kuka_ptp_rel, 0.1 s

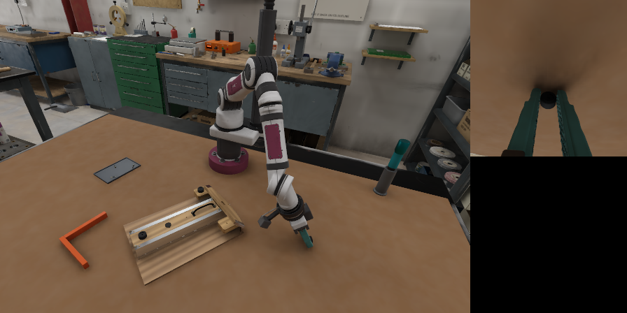R joints -40 52 94 36 44 -131, 277 376 17, -23 40 -89, -87 -50 0, 21. Camera 785 337 599, -78 -30 -55, -39 92 4

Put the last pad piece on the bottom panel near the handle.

PTP_REL {A1 -0.26, A2 -1.43, A3 0.41, A4 -1.47, A5 0.28, A6 1.63}
GRIP(15.1)
